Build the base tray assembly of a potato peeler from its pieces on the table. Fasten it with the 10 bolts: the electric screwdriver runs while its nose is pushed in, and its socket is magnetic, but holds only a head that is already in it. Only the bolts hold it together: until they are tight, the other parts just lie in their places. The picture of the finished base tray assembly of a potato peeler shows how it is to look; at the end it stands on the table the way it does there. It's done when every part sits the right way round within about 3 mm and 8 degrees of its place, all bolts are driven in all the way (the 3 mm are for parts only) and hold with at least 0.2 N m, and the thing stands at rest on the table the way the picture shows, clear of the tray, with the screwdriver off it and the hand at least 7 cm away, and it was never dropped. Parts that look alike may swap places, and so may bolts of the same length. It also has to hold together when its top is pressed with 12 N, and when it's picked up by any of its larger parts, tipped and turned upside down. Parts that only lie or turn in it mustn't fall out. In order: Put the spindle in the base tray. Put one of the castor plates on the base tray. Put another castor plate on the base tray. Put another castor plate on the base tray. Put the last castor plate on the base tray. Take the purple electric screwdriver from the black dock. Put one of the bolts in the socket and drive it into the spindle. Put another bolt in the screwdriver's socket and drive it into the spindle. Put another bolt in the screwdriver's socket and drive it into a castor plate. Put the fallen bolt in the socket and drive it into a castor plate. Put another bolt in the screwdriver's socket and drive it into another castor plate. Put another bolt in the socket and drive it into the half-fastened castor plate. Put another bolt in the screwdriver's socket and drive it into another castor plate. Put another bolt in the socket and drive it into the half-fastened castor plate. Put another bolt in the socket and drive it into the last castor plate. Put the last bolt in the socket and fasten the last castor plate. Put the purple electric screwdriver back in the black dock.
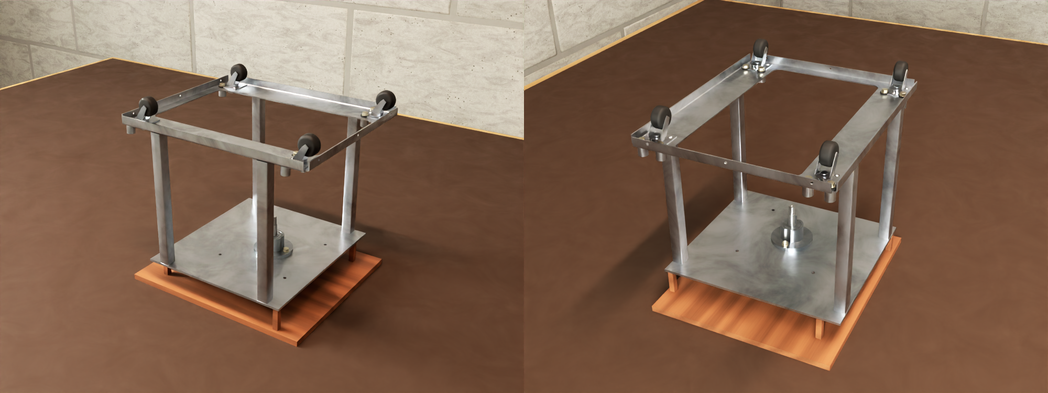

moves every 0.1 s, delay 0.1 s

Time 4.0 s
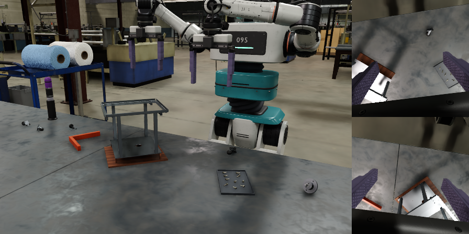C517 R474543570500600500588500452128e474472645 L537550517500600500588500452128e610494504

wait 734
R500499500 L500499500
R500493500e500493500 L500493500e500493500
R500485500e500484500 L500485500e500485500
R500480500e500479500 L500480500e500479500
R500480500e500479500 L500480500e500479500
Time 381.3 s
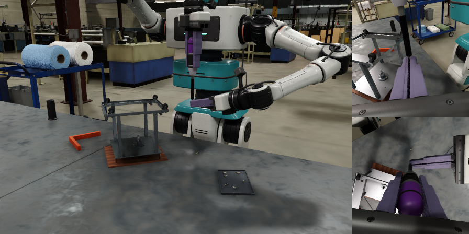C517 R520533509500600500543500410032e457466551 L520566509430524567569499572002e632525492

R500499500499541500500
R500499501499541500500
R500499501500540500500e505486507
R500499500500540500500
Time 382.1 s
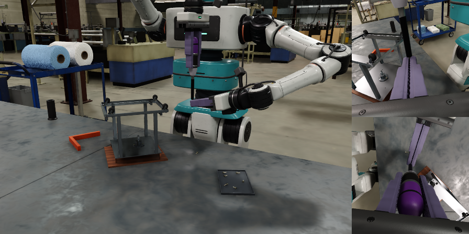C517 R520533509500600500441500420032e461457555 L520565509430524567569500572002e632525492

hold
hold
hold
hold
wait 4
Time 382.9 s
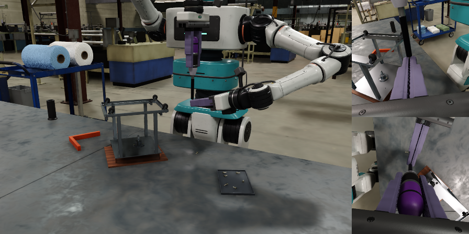C517 R520533509500600500440500420032e461457555 L520565509430524567569500572001e632525492

hold
hold
hold
hold
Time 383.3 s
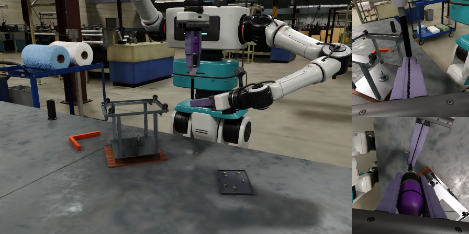C517 R520533509500600500440500420032e461457555 L520565509430524567569500572001e632525492

hold
hold
hold
hold
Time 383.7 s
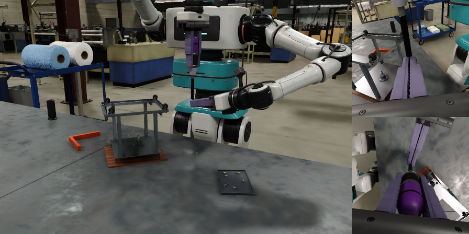C517 R520533509500600500440500420032e461457555 L520565509430524567569499572001e632525492

hold
hold
hold
hold
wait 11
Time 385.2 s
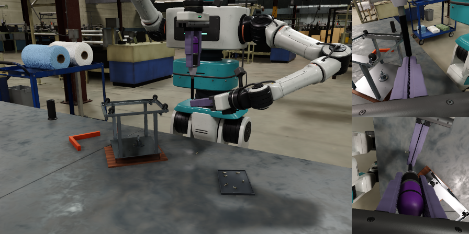C517 R520533509500600500440500420032e461457555 L520565509430524567569500572001e632525492

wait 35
L500500500500500500515
L500500500500500500508
hold
hold
hold
R500496500 L502501498
R499490500 L506502495
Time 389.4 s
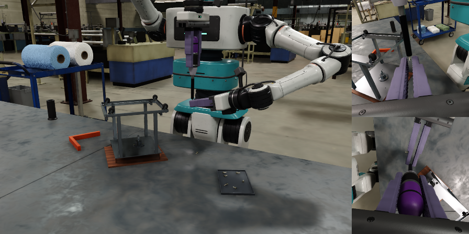C517 R520532509500600500440500420032e461457555 L520565509430524567569500572009e632525492

R495488499 L509504492498501500500
R489490497 L509506492495502500500
R478493493 L506510494489504500500
R467496489 L502515499482506500500
